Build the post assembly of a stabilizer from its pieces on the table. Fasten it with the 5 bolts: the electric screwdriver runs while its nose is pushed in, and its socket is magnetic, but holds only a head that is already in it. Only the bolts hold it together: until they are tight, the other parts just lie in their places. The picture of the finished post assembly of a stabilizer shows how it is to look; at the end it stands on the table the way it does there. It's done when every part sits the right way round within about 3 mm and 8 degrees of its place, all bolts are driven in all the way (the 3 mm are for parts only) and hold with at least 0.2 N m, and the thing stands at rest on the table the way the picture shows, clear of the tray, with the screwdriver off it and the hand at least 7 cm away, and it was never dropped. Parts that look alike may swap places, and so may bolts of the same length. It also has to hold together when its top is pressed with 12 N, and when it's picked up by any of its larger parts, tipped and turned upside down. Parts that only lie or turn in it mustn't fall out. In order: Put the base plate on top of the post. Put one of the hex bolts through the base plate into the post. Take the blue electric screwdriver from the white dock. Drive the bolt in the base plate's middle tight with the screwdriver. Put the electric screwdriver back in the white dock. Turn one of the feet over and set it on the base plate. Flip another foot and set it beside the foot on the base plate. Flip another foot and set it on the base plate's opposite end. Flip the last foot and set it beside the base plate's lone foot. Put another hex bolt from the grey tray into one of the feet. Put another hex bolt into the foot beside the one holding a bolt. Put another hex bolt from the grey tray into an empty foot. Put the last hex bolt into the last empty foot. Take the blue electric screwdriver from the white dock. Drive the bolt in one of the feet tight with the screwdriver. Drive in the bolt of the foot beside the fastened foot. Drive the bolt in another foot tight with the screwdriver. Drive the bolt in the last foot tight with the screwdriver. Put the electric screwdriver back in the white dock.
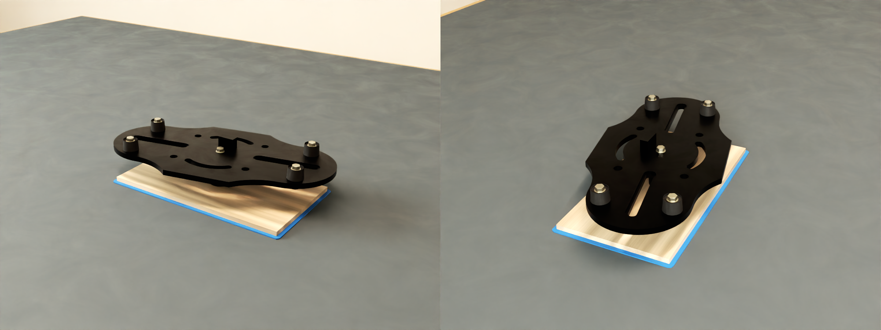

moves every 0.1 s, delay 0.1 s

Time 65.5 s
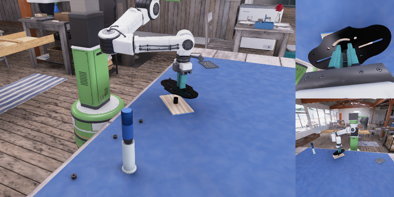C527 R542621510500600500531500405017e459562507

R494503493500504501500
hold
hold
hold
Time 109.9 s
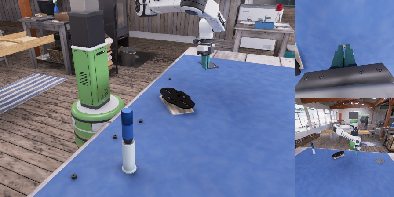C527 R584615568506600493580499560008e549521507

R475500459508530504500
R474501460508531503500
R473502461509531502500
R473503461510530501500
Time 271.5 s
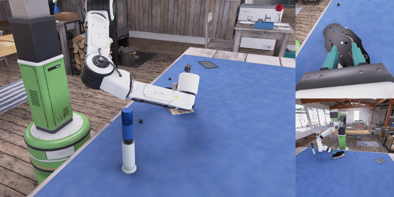C527 R539620498500559581600499501038e460569432

R494496546483487498500
R493497548482486498500
R494498549482486497500
R496498550482486495500
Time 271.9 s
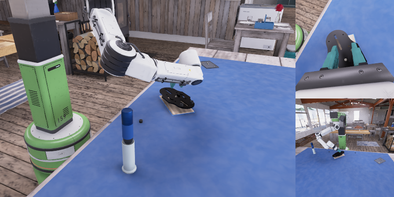C527 R537619517487578562598500521038e478557430

R497500550482486494500
R497502549482485493500
R497504550483485493500
R497505550483486492500
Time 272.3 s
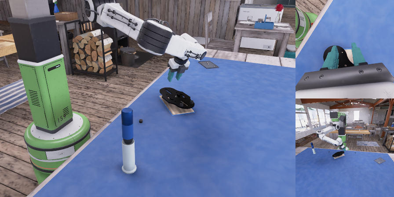C527 R535620538484592536591499541038e507544442

R498506550484486491500
R498507549484486490500
R498508549485486489500
R498508550485486488500
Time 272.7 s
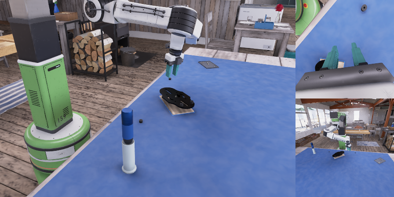C527 R534623561494599508579500561038e537534480

R499510548486486487500
R501513545487486487500
R502516539489488489500
R501517533491490490500
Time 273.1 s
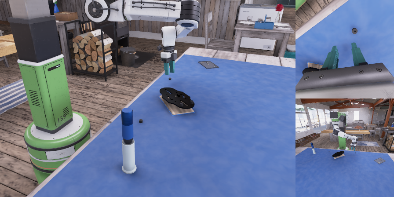C527 R535629580512599490566500575038e544533514

R501518524493491492500
R500518518495493493500
R500516511497496495500
R500513506498498497500
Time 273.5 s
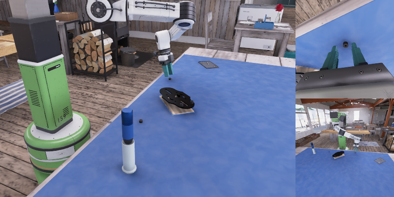C527 R535635588522596484559500581038e543536528

R501509502499499499500
R501506500
R500504499
R500503500
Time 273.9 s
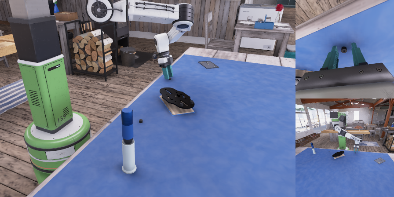C527 R535639589524596483557501582038e542539532

hold
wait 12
R499500500
R498501500
R498501499
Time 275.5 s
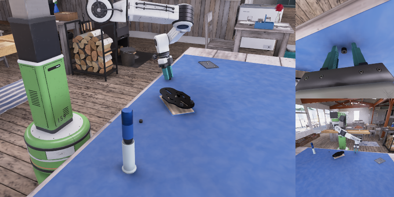C527 R535640589524596483558501582038e542540532

R498500499
hold
hold
R500500500500500500497
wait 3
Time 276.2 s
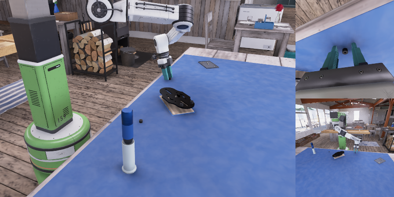C527 R535640589524596483558501582038e542540532

hold
R499500500500500500497
hold
R500499500500500500497
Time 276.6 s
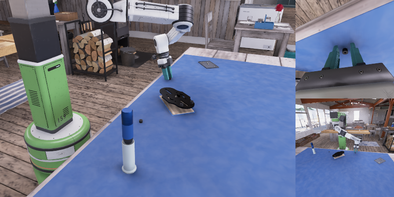C527 R535640589524596483558501582032e542540532

hold
R500499500500500500497
hold
R500500500500500500497
